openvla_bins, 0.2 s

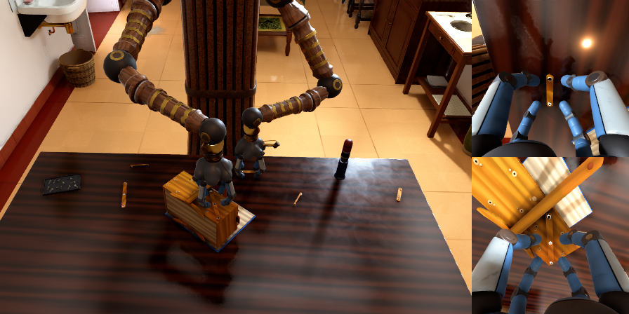R -75 138 1382, -2 76 64, 83 37 -41, 57, tips 0 -38 179, 38 0 179, 0 38 179, -39 0 179. L 59 56 1757, -2 75 66, 71 48 -52, 66, tips 0 43 179, 43 0 179, 0 -43 179, -43 0 179. Base. Camera 1982, 2 -75 -66

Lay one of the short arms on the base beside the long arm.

128 128 128 128 128 128 74 128 128 128 128 128 128 128 128 128 128 128 128 128 129 129 128 128 128 86 128 128 128 128 128 128 128 128 128 128 128 128 128 128 128
